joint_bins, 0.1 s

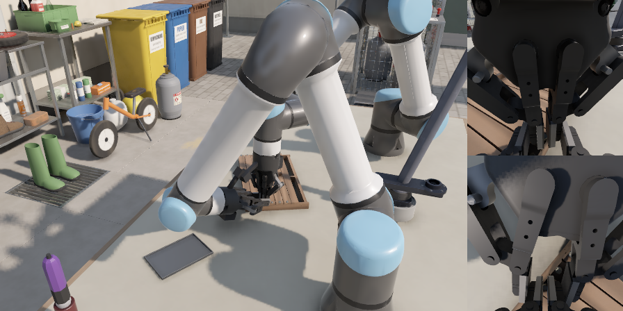R joints 49 28 101 132 90 -14, 360 131 812, 2 2 -100, 90 -45 1, 4. L joints -7 24 125 88 44 21, 371 147 808, -52 -78 -34, -83 56 0, 32. Camera 72 1046 1454, 34 -82 -47, -93 -38 -2

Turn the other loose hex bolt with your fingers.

128 128 128 128 128 128 0 128 128 128 128 128 128 0
